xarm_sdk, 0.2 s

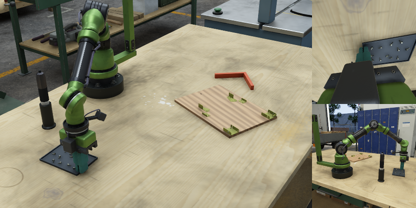R 313 -425 776, 0 0 -100, -100 -9 0, 3. Camera 1064 -1059 1503, -53 70 -48, 80 59 -2
arm.set_servo_cartesian([313.3, -425.5, 776.3, -179.9, 0.0, -84.9])
arm.set_gripper_position(25)

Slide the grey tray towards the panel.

arm.set_servo_cartesian([313.2, -424.6, 775.8, -179.9, 0.0, -84.4])
arm.set_gripper_position(4)
